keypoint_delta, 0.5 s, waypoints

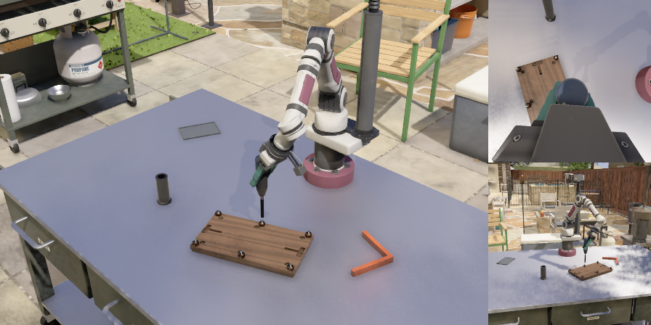R 14 930 1423, -34 87 36, 73 0 68, 34. Camera 1114, -2 52 85, 100 3 0

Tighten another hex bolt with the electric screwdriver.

R498511501526499524476499477
